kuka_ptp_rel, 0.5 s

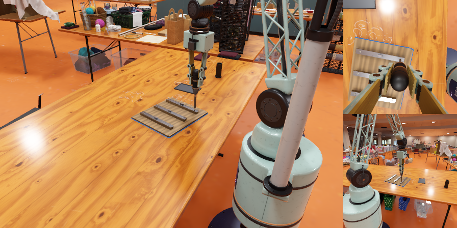R joints 29 13 134 0 34 73, 456 -235 192, 0 -1 -100, -98 19 0, 35. Torso joints 5. Base. Camera -7 943 728, 39 -77 -50, -89 -46 1

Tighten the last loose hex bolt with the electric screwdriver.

PTP_REL {A1 -0.02, A2 0.59, A3 0.38, A4 0.00, A5 -0.97, A6 0.02}
GRIP(0.0)
